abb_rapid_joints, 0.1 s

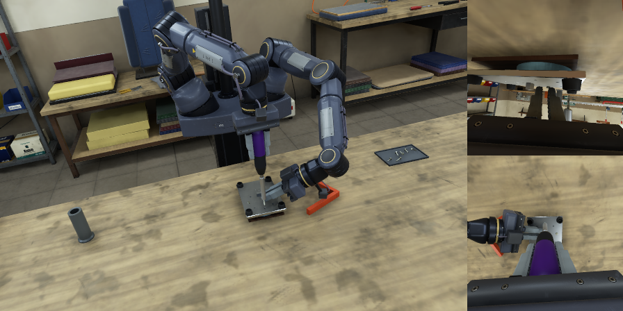R joints -14 59 11 54 -30 77 29, 613 -48 223, 1 0 -100, 0 -100 0, 32. L joints 10 90 28 39 7 75 67, 583 -31 49, -30 -81 -50, 94 -35 -1, 8. Torso joints 535. Base. Camera 1398 -246 688, -85 14 -50, 23 97 -12
T_ROB_R: MoveAbsJ [-14.0,58.6,11.0,53.8,-29.6,76.5,29.2], vmax, fine, tool0;
T_ROB_R: g_MoveTo 31.8;
T_ROB_L: MoveAbsJ [10.0,89.7,28.4,39.4,6.6,74.6,66.7], vmax, fine, tool0;
T_ROB_L: g_MoveTo 8.2;
Set_torso [535.5];
Set_base [0.0,0.0,0.0];

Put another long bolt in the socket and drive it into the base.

T_ROB_R: MoveAbsJ [-13.9,58.9,10.9,54.1,-29.7,75.9,29.3], vmax, fine, tool0;
T_ROB_R: g_MoveTo 0.0;
T_ROB_L: MoveAbsJ [10.0,90.4,28.2,39.1,6.5,74.1,66.3], vmax, fine, tool0;
T_ROB_L: g_MoveTo 9.1;
Set_base [0.1,0.0,0.0];
